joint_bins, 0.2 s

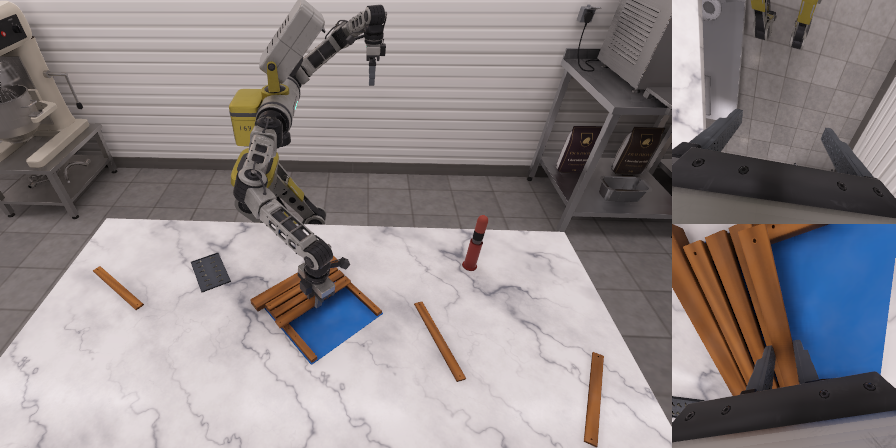R joints 83 93 -102 56 -77 83 -81, 237 -687 51, -10 11 -99, 67 -73 -15, 26. L joints 125 22 -81 80 121 -115 68, 395 83 418, 0 0 -100, 0 100 0, 110. Torso joints 342. Base. Camera 353 -1432 987, -5 76 -65, 100 6 -1

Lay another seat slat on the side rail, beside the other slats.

128 128 128 129 128 128 128 52 128 128 128 129 128 128 128 255 128 146 128 128
